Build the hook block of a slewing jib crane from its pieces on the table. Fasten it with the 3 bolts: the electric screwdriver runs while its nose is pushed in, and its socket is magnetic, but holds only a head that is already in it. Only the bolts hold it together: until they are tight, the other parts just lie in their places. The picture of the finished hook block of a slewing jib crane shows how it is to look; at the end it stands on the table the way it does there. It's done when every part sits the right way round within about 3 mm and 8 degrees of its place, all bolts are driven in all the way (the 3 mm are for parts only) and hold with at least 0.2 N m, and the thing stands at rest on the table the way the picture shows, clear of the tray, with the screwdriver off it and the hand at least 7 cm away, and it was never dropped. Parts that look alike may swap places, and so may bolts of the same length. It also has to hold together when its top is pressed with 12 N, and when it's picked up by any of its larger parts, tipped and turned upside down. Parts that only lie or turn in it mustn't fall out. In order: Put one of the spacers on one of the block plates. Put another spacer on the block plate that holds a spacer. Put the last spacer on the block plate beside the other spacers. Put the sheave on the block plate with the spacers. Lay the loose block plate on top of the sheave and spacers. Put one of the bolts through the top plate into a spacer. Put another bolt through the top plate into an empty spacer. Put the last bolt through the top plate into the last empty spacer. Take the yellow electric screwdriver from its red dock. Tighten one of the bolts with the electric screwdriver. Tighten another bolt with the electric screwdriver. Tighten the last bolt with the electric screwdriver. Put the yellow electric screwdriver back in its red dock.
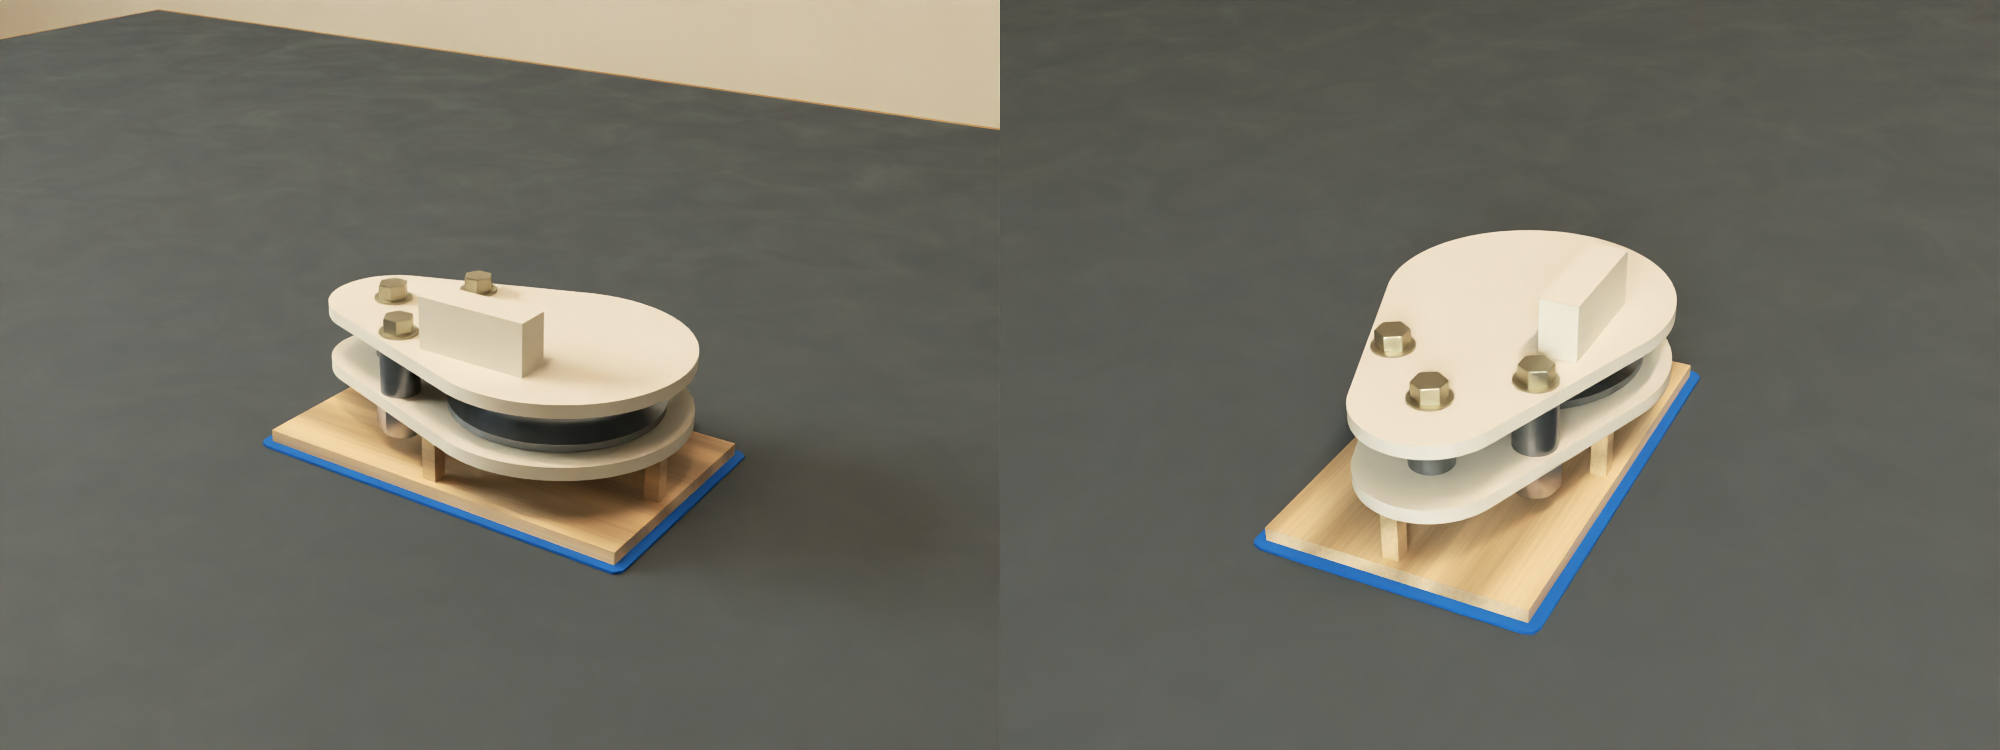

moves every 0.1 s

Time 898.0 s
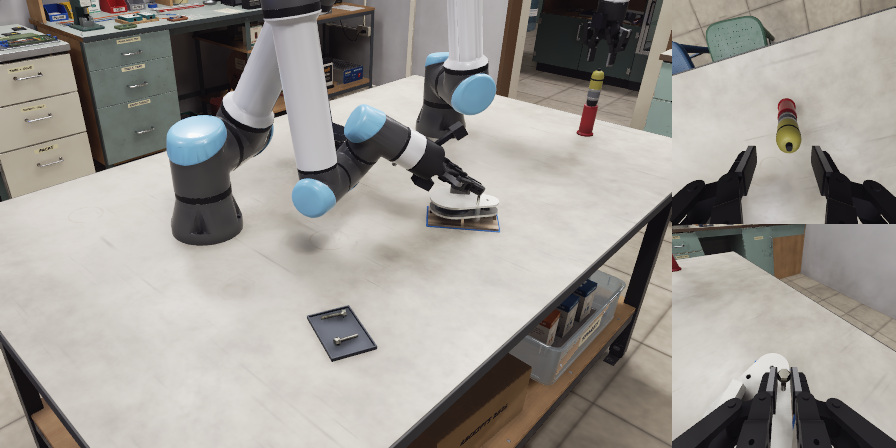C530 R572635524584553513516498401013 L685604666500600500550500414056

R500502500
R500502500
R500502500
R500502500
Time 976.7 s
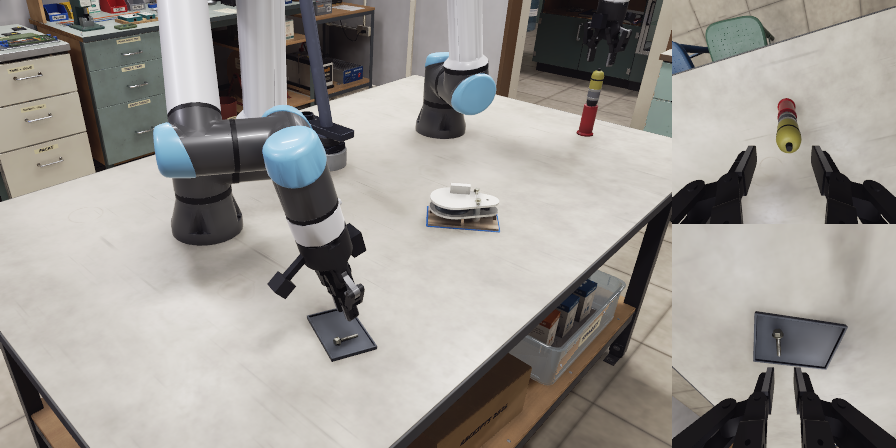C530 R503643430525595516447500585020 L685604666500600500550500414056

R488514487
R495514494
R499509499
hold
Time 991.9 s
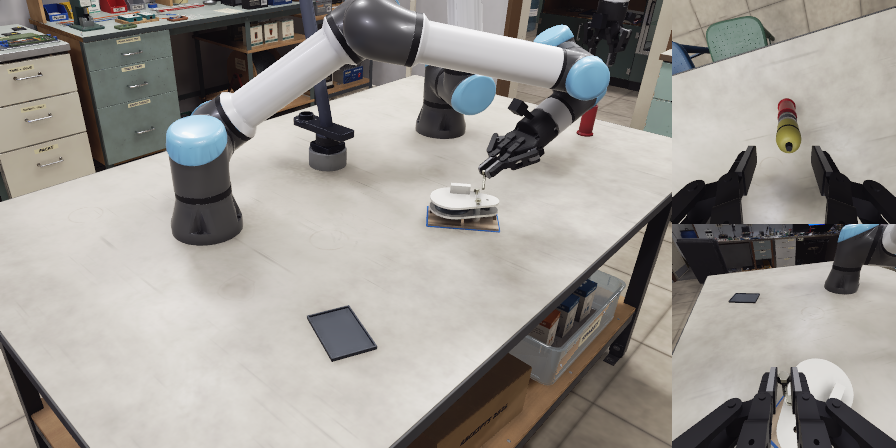C530 R579625526422546457452503588013 L685604665500600501550501414056

R515510519499501504500
R508513509
R502512501
R501507498
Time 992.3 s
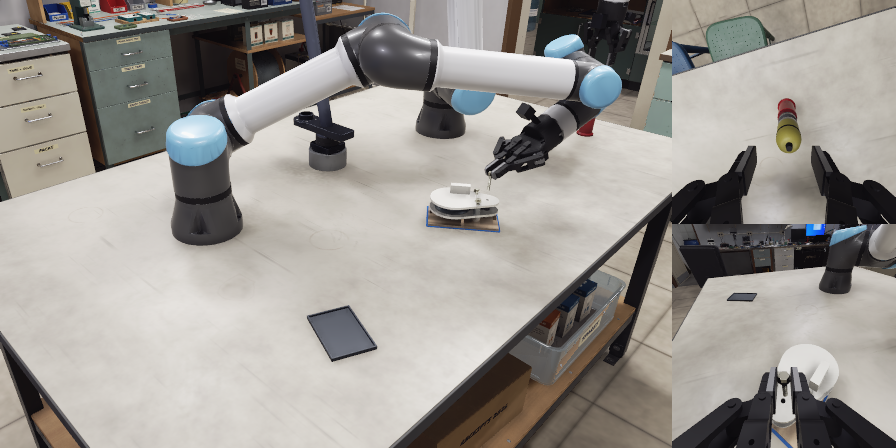C530 R583630531421542456453502588013 L685604666500600500550501414056

hold
hold
hold
hold
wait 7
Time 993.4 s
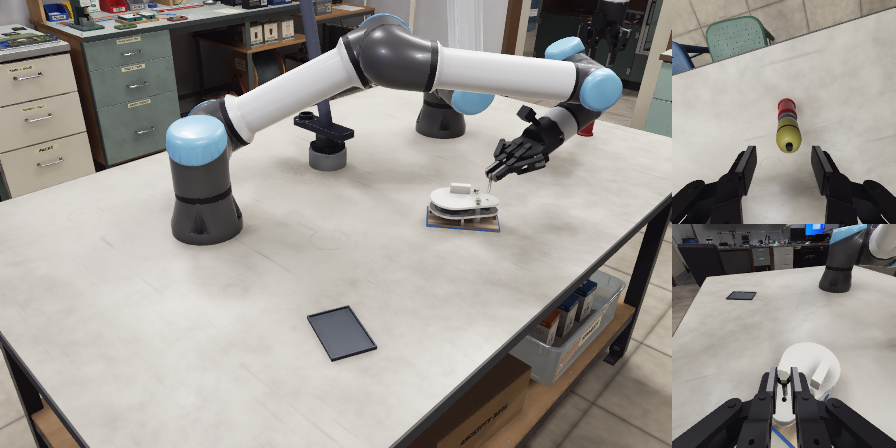C530 R583630531420543457453502588013 L685604666500600500550500414056

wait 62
R500501500499500500500
R500503500498500499500
R500505500498500499500
R500505501
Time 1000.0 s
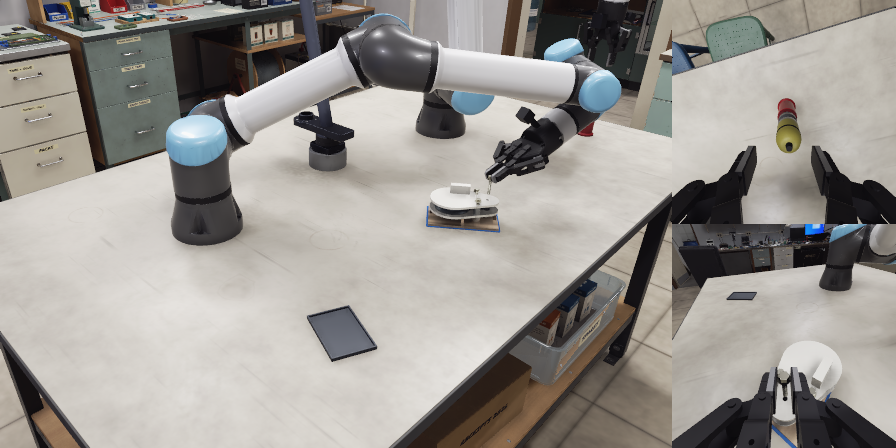C530 R583632531421542456453504588013 L685604665500600500550500414056

R500505501
R500504500
R499504499
R499503499
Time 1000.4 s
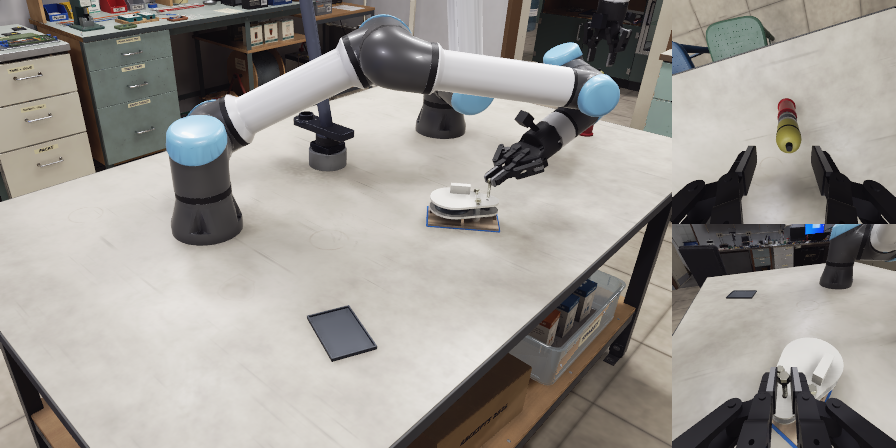C530 R583634531421542456453504588013 L685604665500600500550500414056

R500503500
R500502500
R500502500
R500502500
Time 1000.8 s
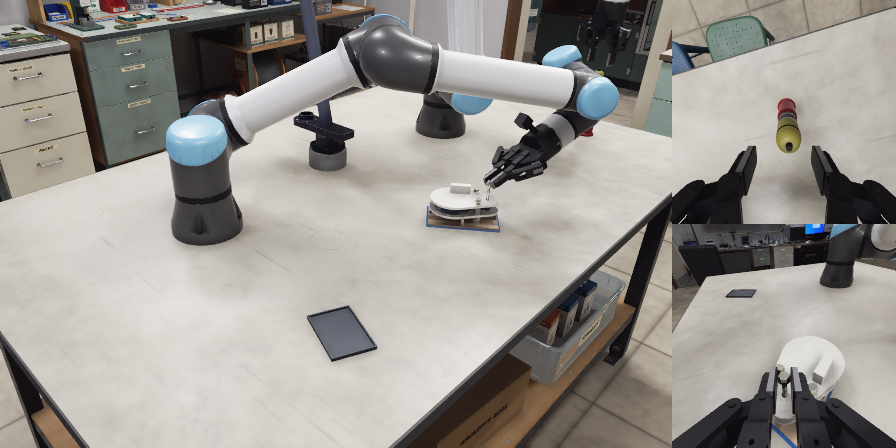C530 R583635531421542456453504588013 L685604665500600500550500414056

R500502500
R500502500
R500502500
R500502500
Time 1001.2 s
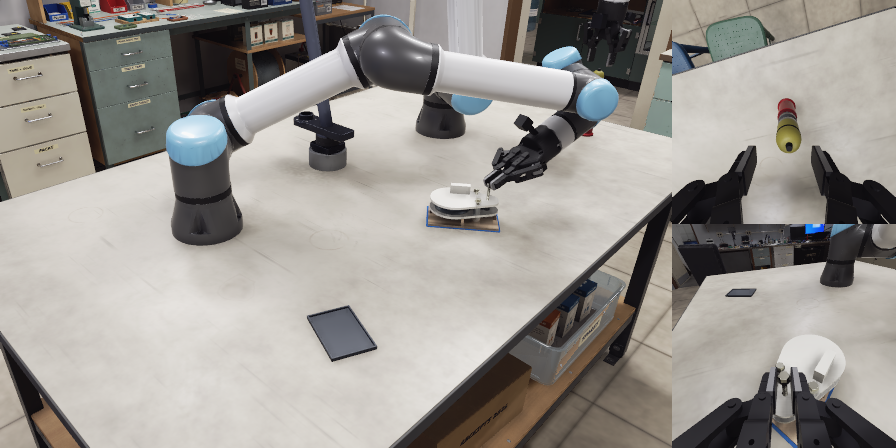C530 R583636531421542456453504588013 L685604665500600500550500414056

hold
R500501500
R500502500
hold
R500500500
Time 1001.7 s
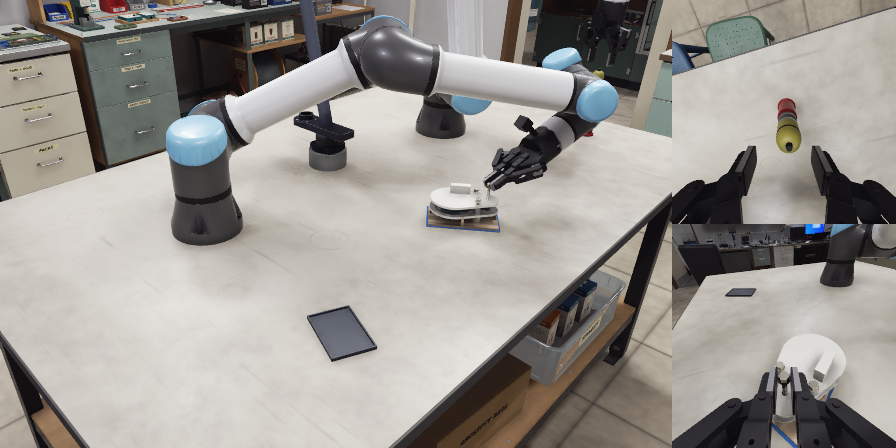C530 R583636531421542456453504588013 L685604665500600500550500414056

hold
hold
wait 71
R500499500
hold
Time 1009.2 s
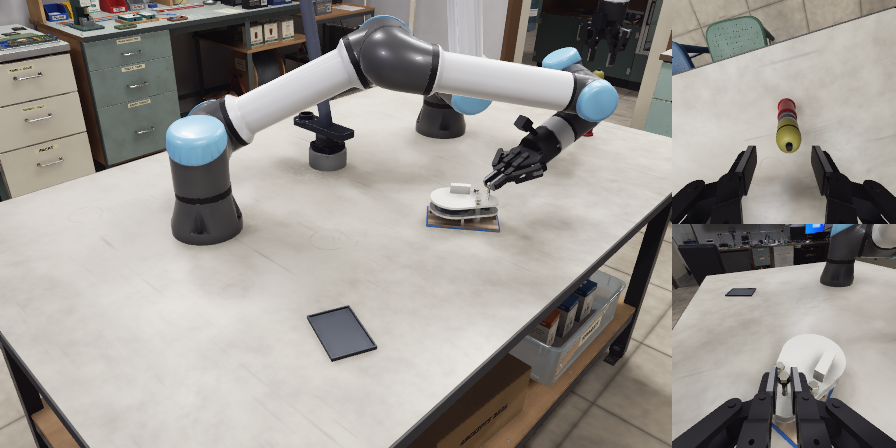C530 R583636531421542456453504588013 L685604665500600500550500414056

R500499499
hold
R500501499
hold
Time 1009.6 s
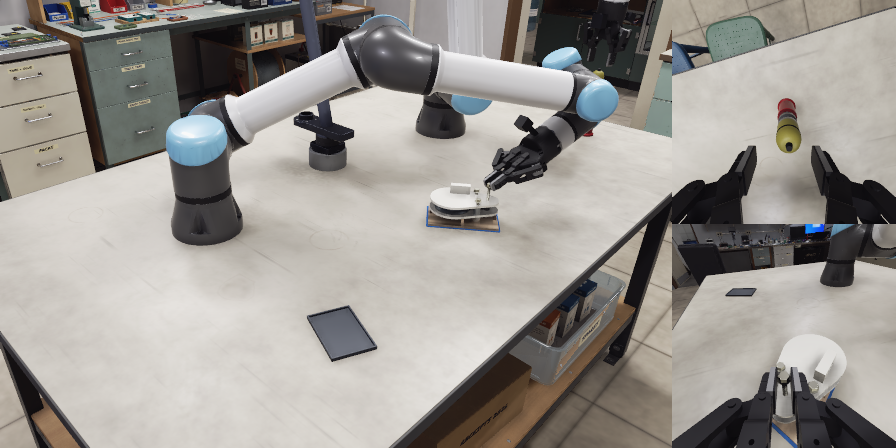C530 R583636531421542456453504588013 L685604665500600500550500414056

R500502499
R501503500
R501504500
R500505500
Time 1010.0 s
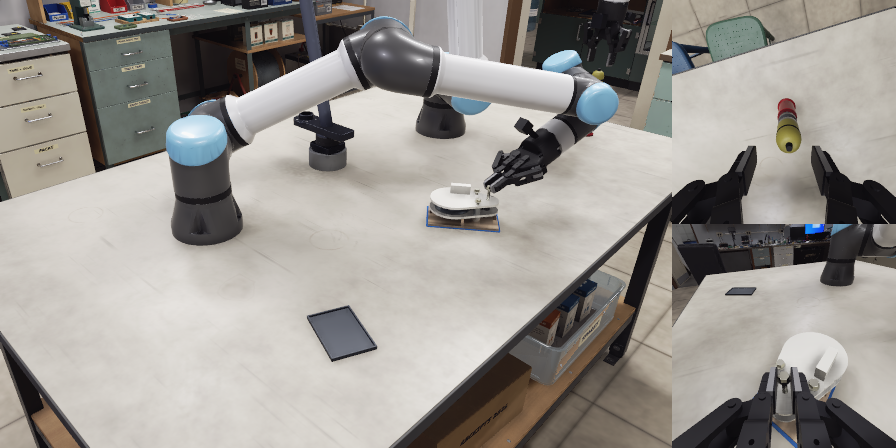C530 R583637531421542456453504588013 L685604665500600500550500414056

R500505500
R500505500
R500505500
R500504500
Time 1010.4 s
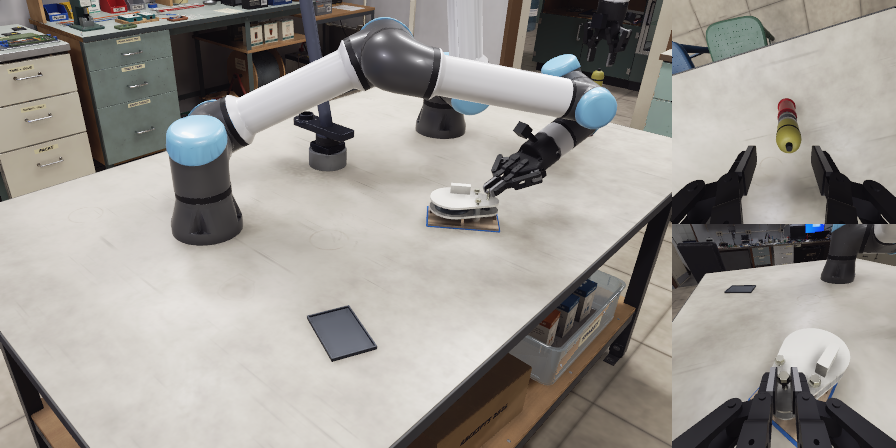C530 R583640531421542456453504588013 L685604665500600500550500414056

R500504500
R500504500
R500503500
R500502500
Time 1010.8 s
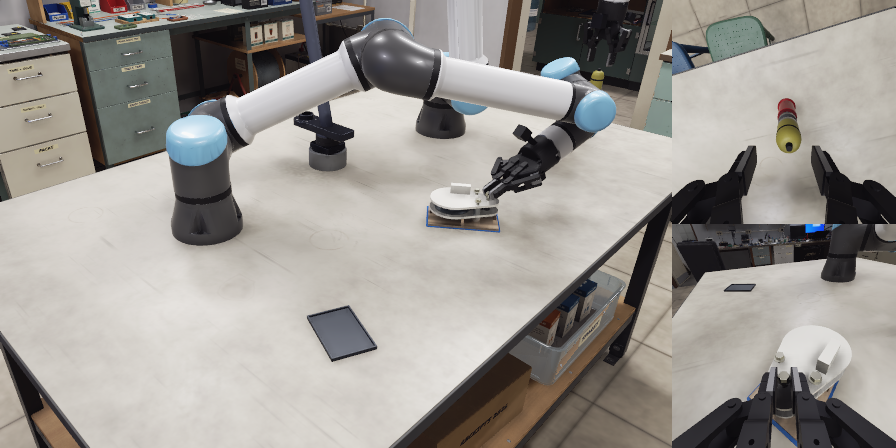C530 R583641531421542456453504588013 L685604665500600500550500414056

R500502500
hold
hold
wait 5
R500500500500500500514
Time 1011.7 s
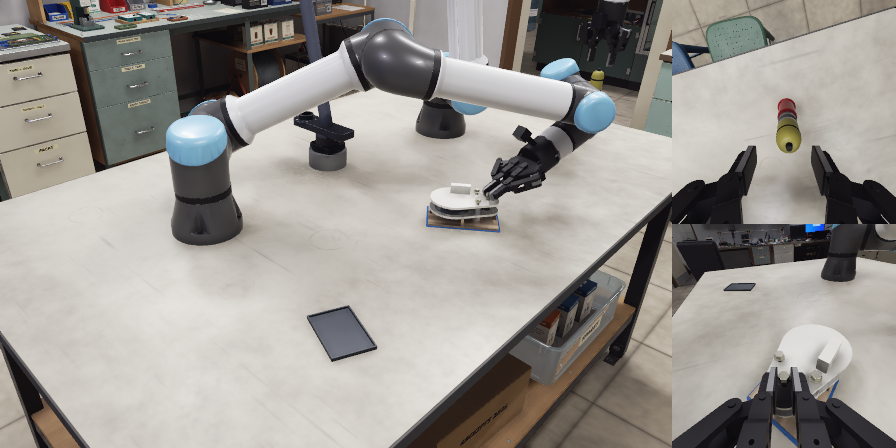C530 R583641531421542456453504588013 L685604665500600500550500414056

R500500500500500500505
hold
hold
hold
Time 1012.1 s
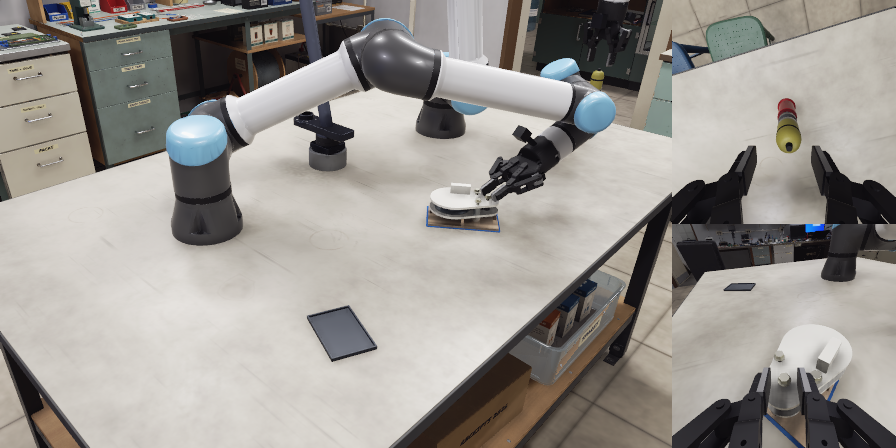C530 R583641531421542456453504588028 L685604665500600500550500414056

hold
hold
hold
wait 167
L500501499
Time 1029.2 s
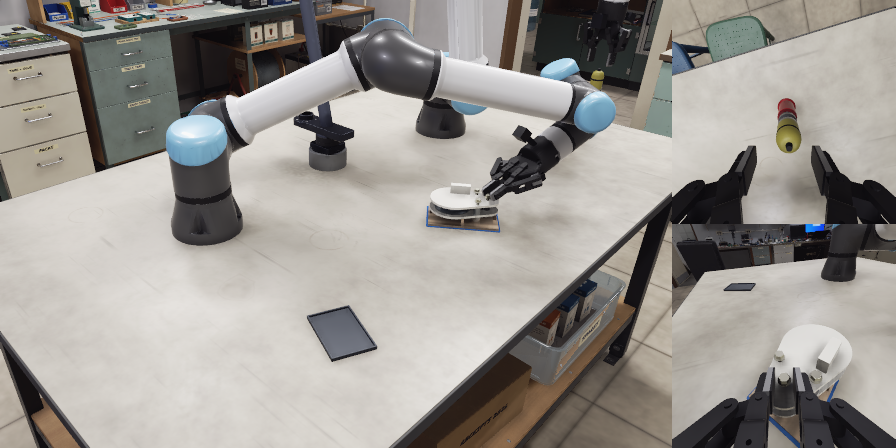C530 R583641531421542456453504588019 L685604665500600500550500414056

L500503497
L500505496
L501507496
L500512497
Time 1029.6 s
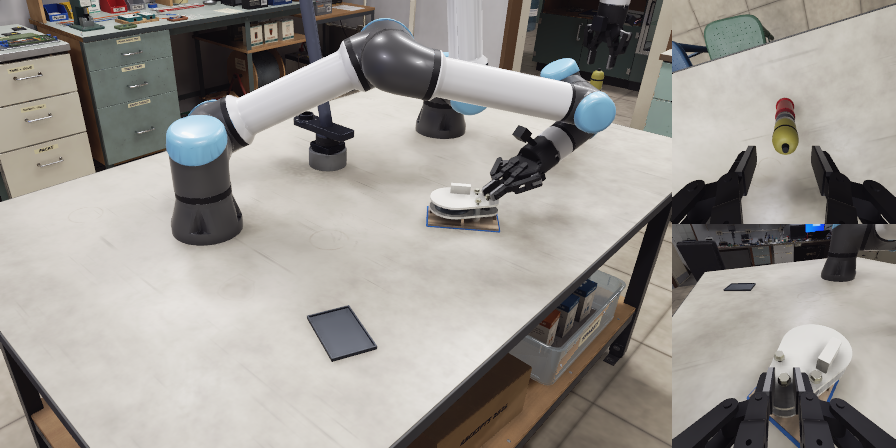C530 R583641531421542456453504588019 L685606664500600500550501414056

L500519499
L500522500
L499523500
L500520501
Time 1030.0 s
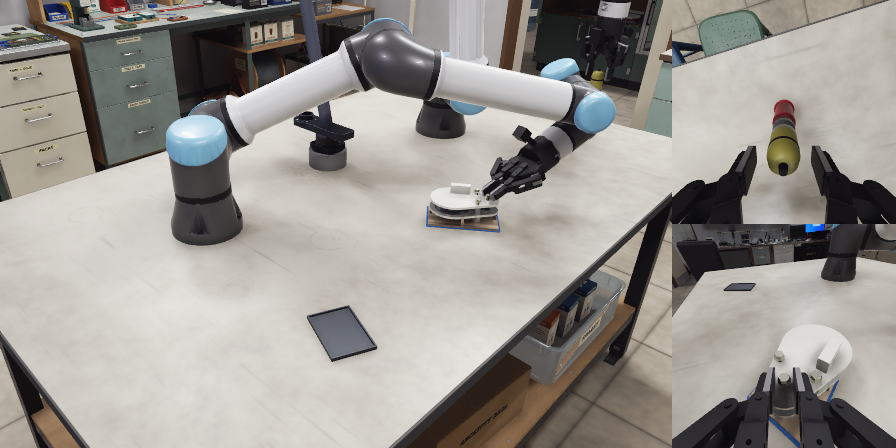C530 R583641531421542456453504588019 L685615664499600500550501414056

L500518501
L500513500
L500509500
L501505500
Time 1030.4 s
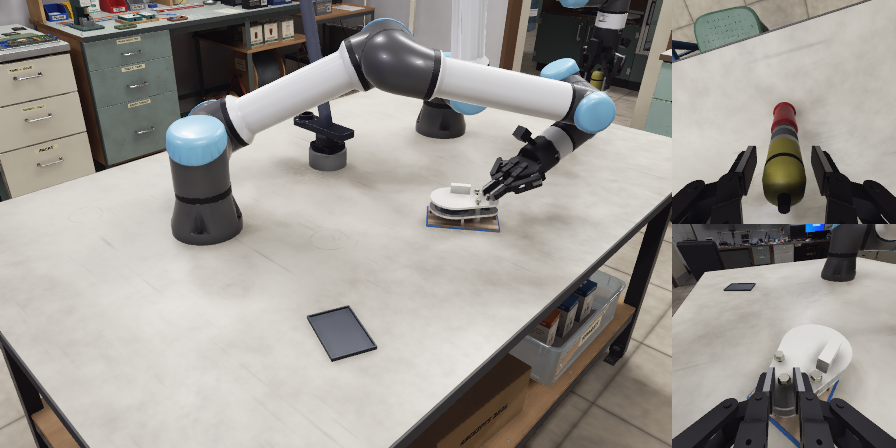C530 R583641531421542456453504588019 L685621664500600500550500414056

hold
hold
hold
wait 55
L500500500501500500460
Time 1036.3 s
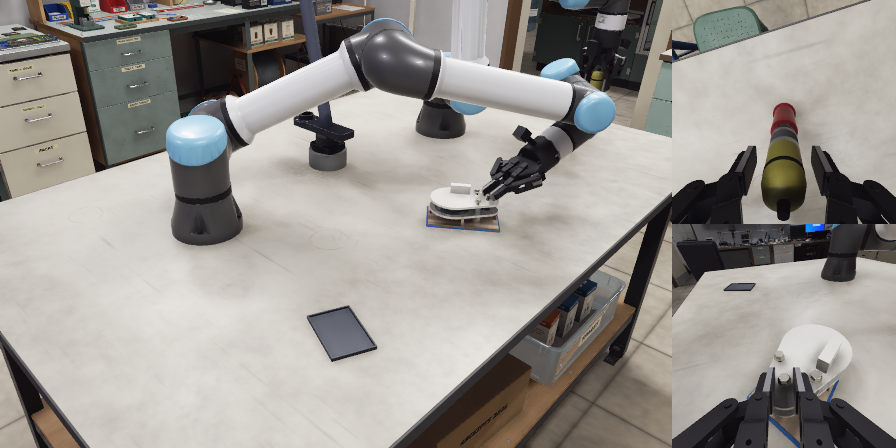C530 R583641531421542456453504588019 L685622664500600501550501414056

L500500500501500500460
L500500500500500500460
L499501500500500500490
R500496500 L499497500500500500490
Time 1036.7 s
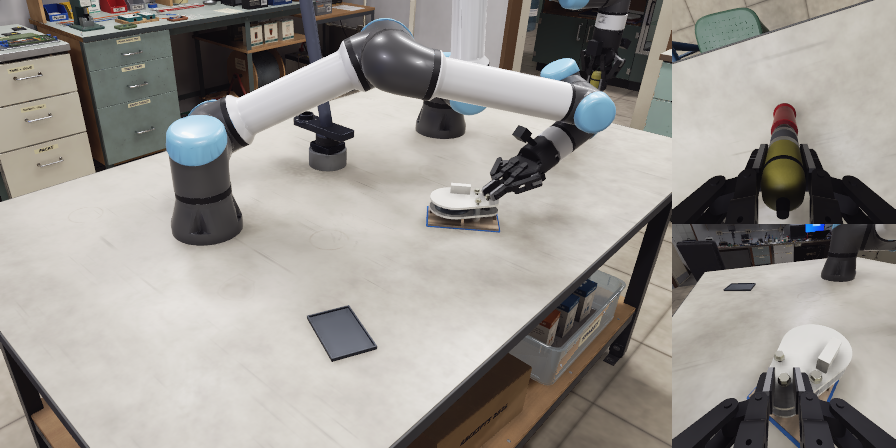C530 R583641531421542456453504588019 L685622664500600501550501414033

R500489500 L499490500499500500490
R496483496 L500479499
R487478487501500499500 L500467499
R478477478502500497500 L500458499
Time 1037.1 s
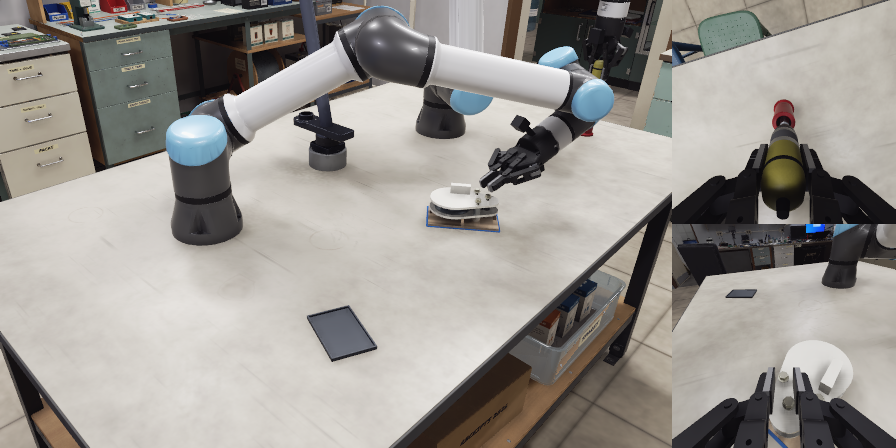C530 R579634527421543456453504588019 L685611663500600500550500414033

R470478472503500493500 L500452500
R467483471505499491500 L495455495
R466483470506499489500 L485461484500501501500
R466483470507499487500 L476472472
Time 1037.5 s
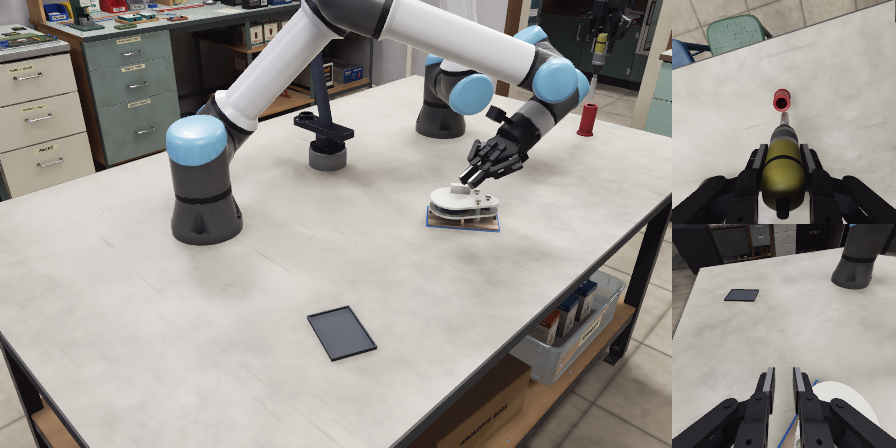C530 R564626514428556459453504588019 L680594659500600500550500413033

R467483470507499487500 L471484466500502500500
R468483471507500487500 L469493463500504500500
R466482471507500487500 L468497462500505500500
R465482471507499487500 L469499462500505500500
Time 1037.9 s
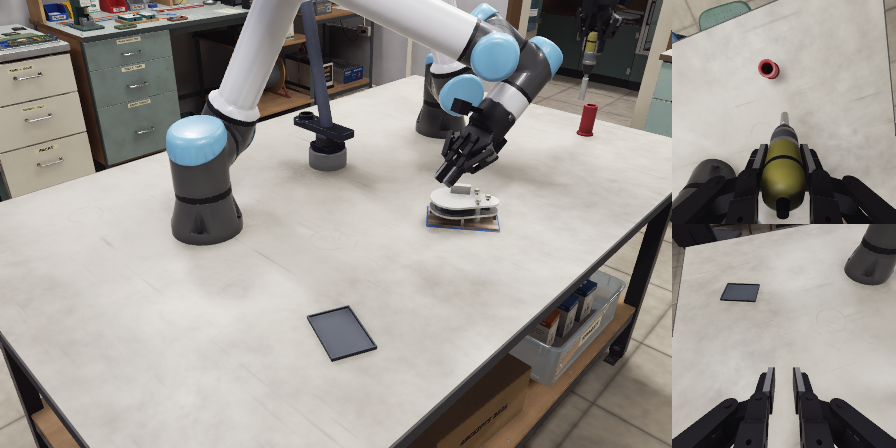C530 R549618500440573466454503589019 L667591642500600501545501410033

R464483470507499487500 L468501460500505501500
R465483471507499488500 L468502461499505501500
R465482471507499488500 L467501460499505500500
R465482472507500488500 L467501460499505500500
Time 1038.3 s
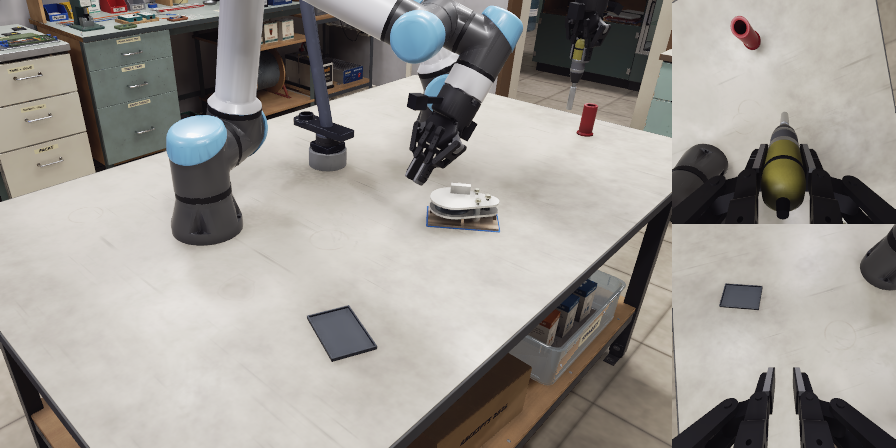C530 R534611487455586474453502588019 L652592625500600501538501407033

R465482471506500488500 L467502462500505500500
R465482470506500488500 L466501463499505500500
R467483471506500488500 L467501463499505500500
R467483470506500488500 L467502461499506501500
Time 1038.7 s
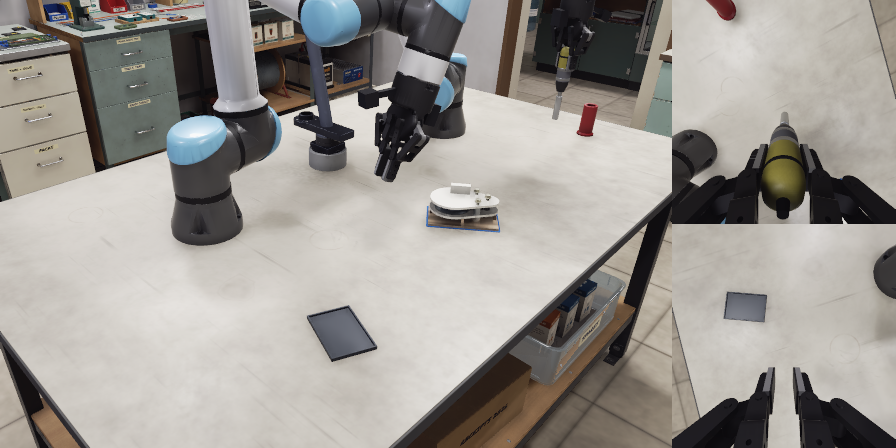C530 R518603474472595484454502589019 L638593608500600501530501405033

R467484471507499489500 L468503462500506501500
R466483470507499488500 L468503463499505500500
R466482470506500488500 L467503463499505500500
R467483472506501490500 L467502464499505500500
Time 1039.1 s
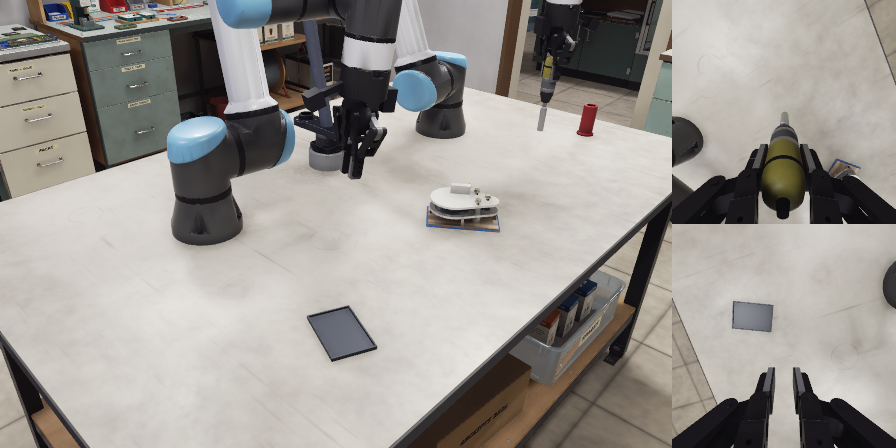C530 R503596461490599494453501588019 L623595592501600501522501403033

R467484472505500491500 L468502464499505500500
R469486473504500493500 L469502463499505501500
R473488477503500496500 L468502463499505501500
R478490480501500498500 L467502462500505501500
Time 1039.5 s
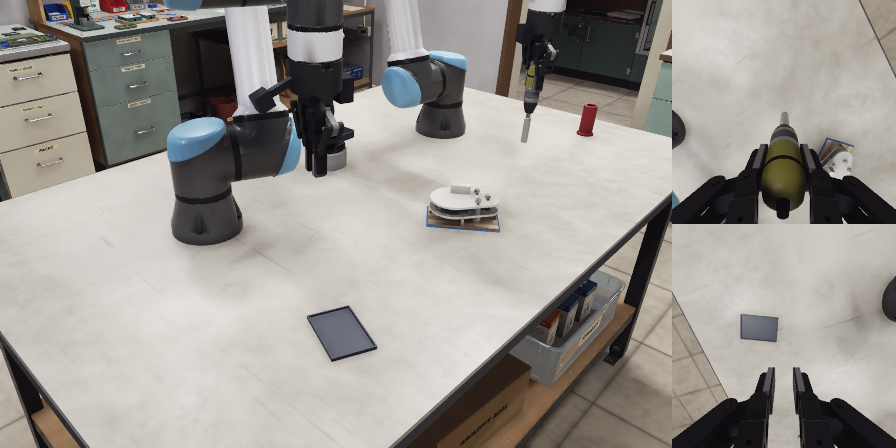C530 R492591451499600499453500588019 L611596578501600501516501401033

R484493486500500499500 L468501463499505501500
R490496491 L467502461499505501500
R495498495 L466503460499506500500
L467503460500505500500
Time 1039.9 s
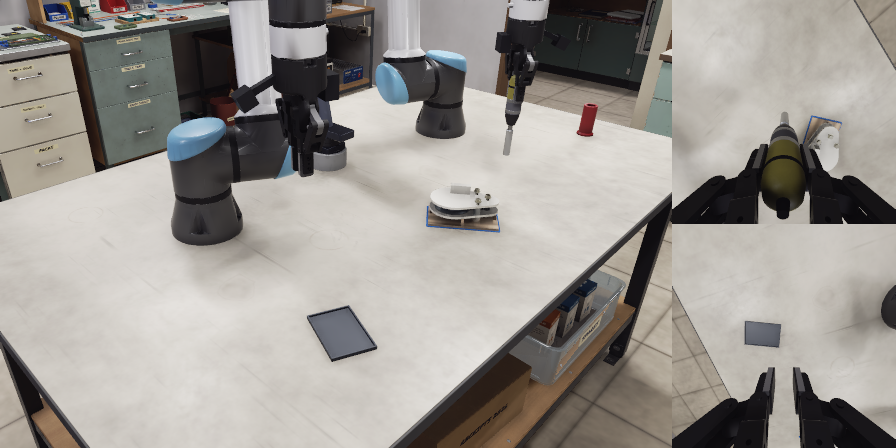C530 R487589447500600499453501588019 L595597559501600501507501400033

L468502461499504501500
L469503462499504501500
L471504464499503500500
L474507469499502501500
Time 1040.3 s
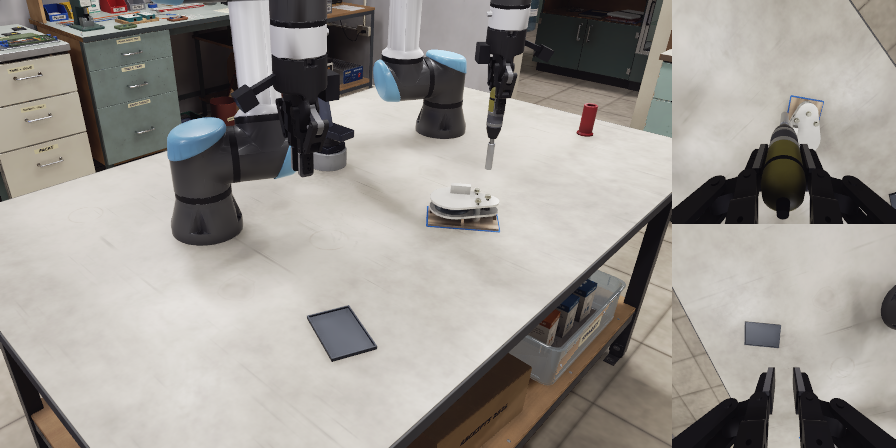C530 R487589447500600499453501588019 L581599543501600501502501400033

L480511476499501501500
L488513484
L495513492
L499509497
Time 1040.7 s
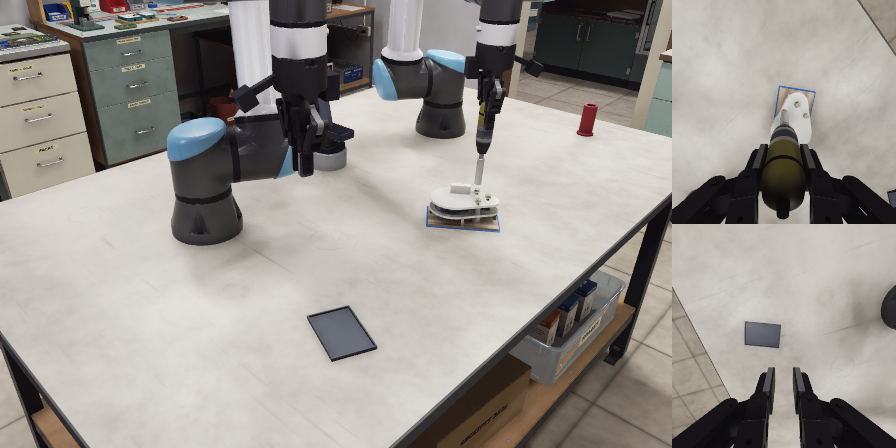C530 R487589447500600499453501588019 L576605537501600500501500400033

L501504500
L501500500
hold
hold
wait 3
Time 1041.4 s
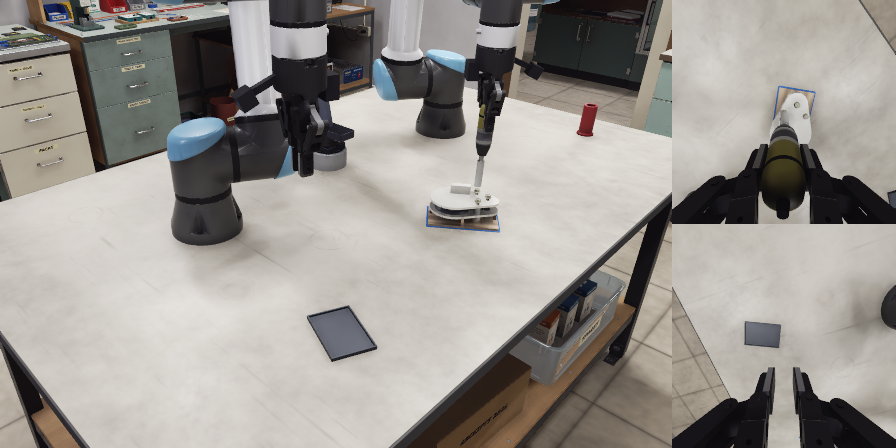C530 R487589447500600499453501588019 L576605537500600500501500400033

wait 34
L500501500
L499503500501500499500
L499505500
L500506500
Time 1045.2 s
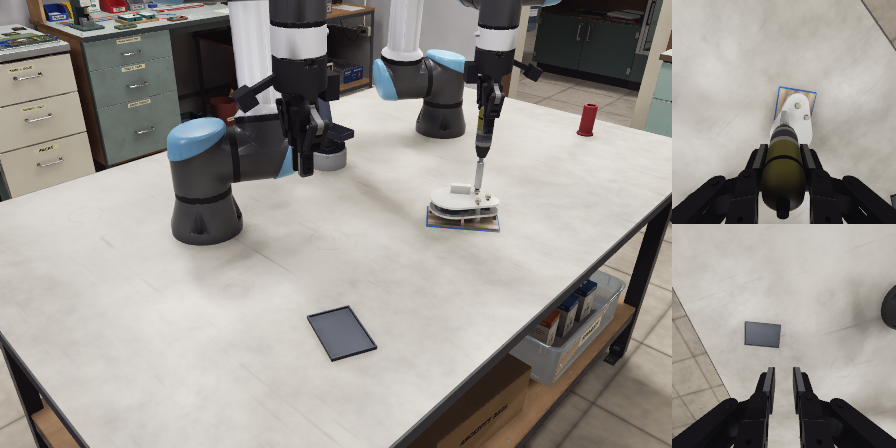C530 R487589447500600499453501588019 L576607537501600501501501400033

L500507500
L500507500
L500507500
hold
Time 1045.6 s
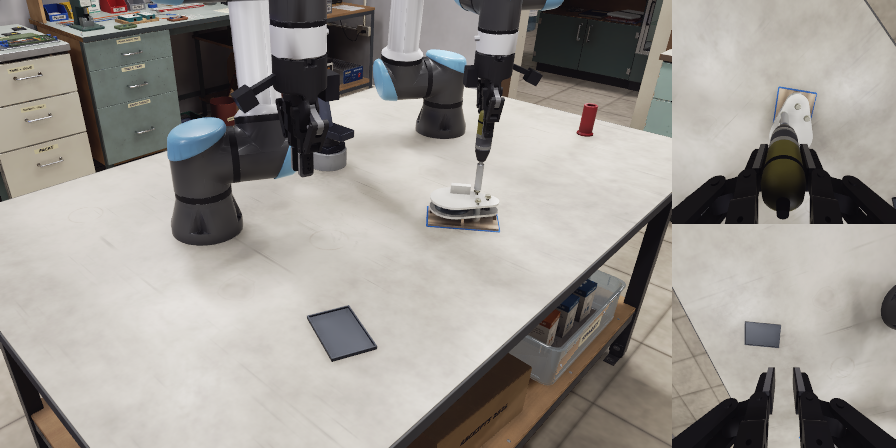C530 R487589447500600499453501588019 L576608536501600501501501400033

L500506501
hold
L501507501
hold
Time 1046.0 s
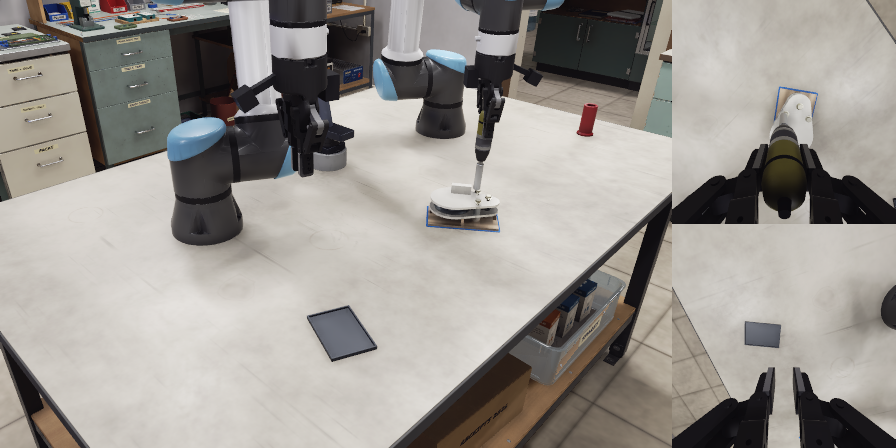C530 R487589447500600499453501588019 L576608537502600502501502400033

hold
hold
hold
hold
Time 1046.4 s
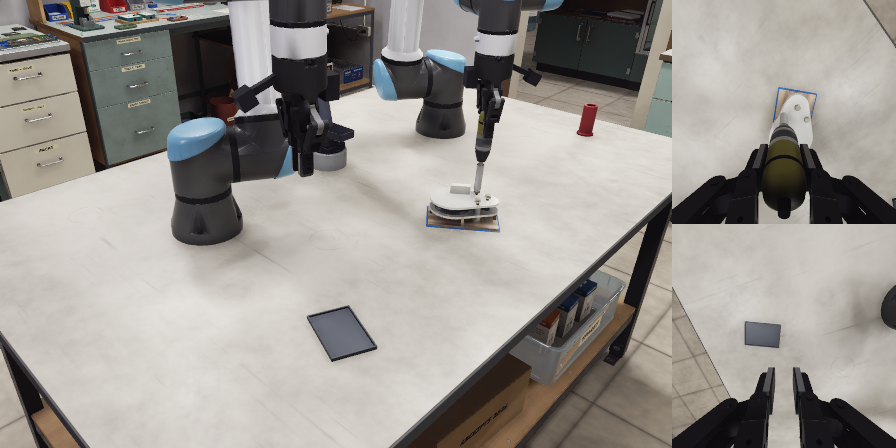C530 R487589447500600499453501588019 L576609537502600501501501400033

hold
L499507501
hold
hold
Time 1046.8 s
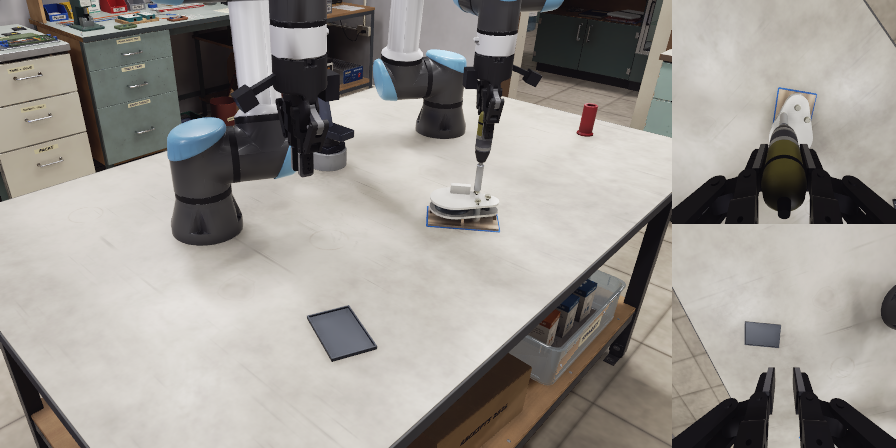C530 R487589447500600499453501588019 L576609537502600501501501400033

L499507501
hold
L499505501
L499504501
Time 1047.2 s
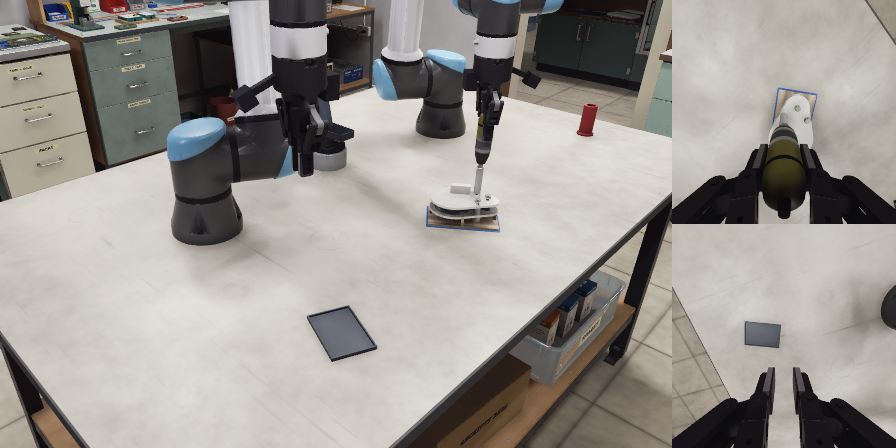C530 R487589447500600499453501588019 L576610537502600500501500400033

L499506501
hold
L499506501
hold
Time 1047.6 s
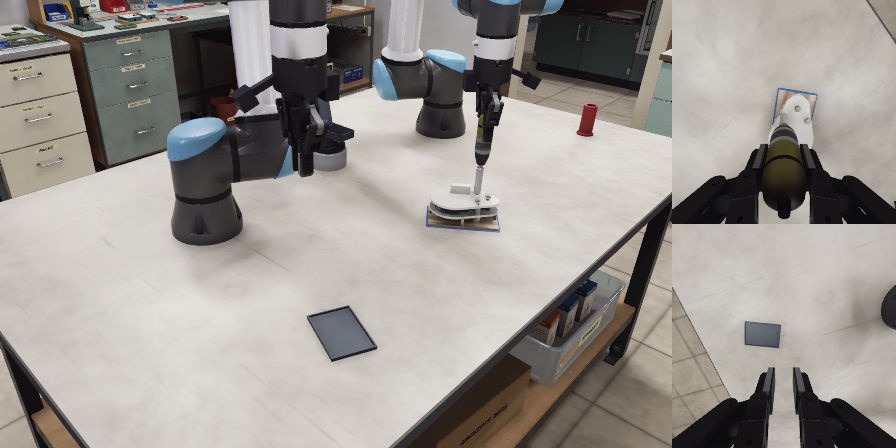C530 R487589447500600499453501588019 L576611537502600500501500400033

L499506501
hold
L499506501
L499507501
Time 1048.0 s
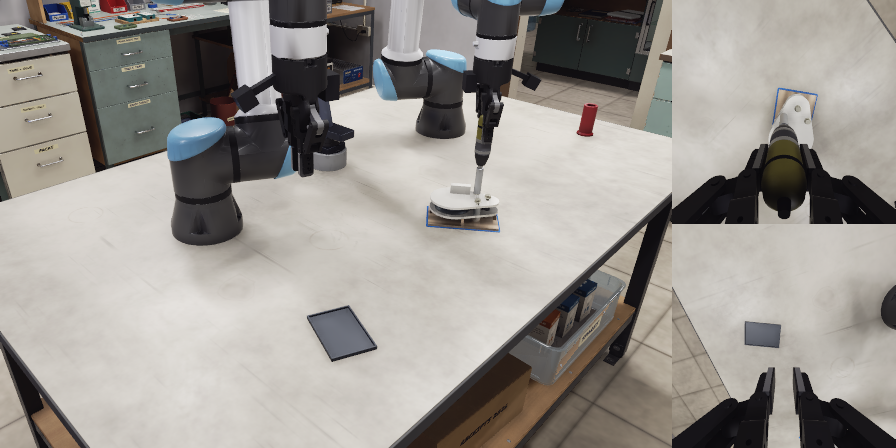C530 R487589447500600499453501588019 L576611537502600500501500400033

hold
hold
hold
hold
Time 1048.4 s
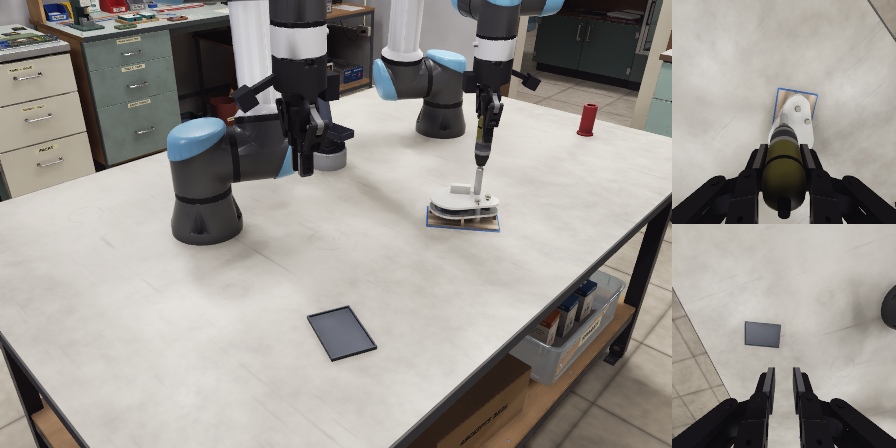C530 R487589447500600499453501588019 L576611537502600501501501400033

L499506501
L499507501
hold
hold
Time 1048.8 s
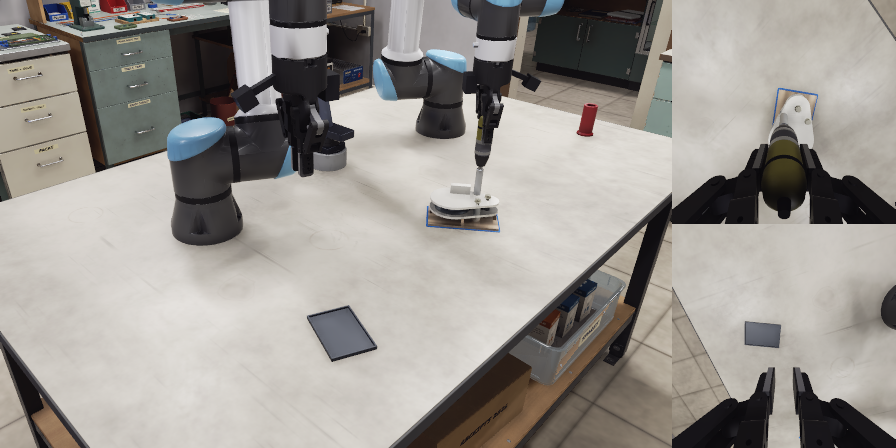C530 R487589447500600499453501588019 L576611537502600501502501400033

hold
hold
hold
L499507501
